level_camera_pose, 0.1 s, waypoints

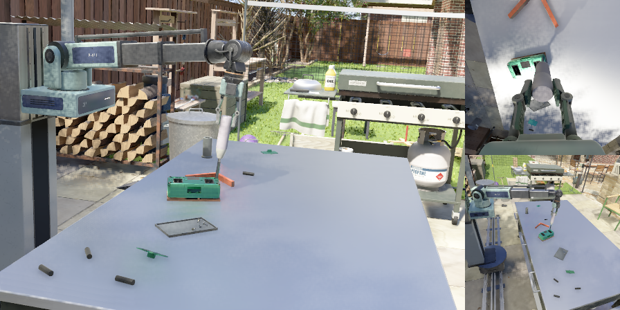R -5 305 1796, -12 99 -3, 99 12 -6, 37. Base. Camera 555, 1 23 97, 100 -5 0
R499576699488599497599512494037 B500500500

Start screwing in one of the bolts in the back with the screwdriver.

R498577699489599497599510495001 B500499500
